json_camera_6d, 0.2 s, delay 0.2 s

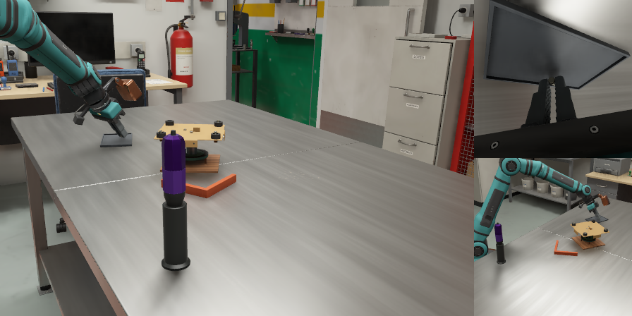R -374 -82 1518, 34 66 67, -78 -20 60, 8. Base. Camera 398, 2 -96 -29
{"arm": {"position": [-0.374, -0.082, 1.518], "rotation": [-0.528, 0.723, -0.445, -0.778, -0.201, 0.596], "gripper": 0.008}, "base": [0.000, 0.000, 0.000]}

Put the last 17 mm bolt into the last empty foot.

{"arm": {"position": [-0.375, -0.077, 1.519], "rotation": [-0.541, 0.720, -0.435, -0.763, -0.204, 0.614], "gripper": 0.000}, "base": [0.000, 0.000, 0.000]}
